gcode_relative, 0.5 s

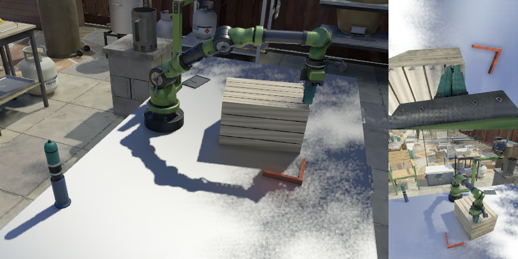R 557 8 214, 1 0 -100, 32 -95 1, 6. Camera 542 -1176 745, -28 81 -51, 94 34 3

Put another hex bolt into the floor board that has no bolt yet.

G91 G1 X0.1 Y0.9 Z5.6 A-0.1 B0.5 C0.0 S0.0
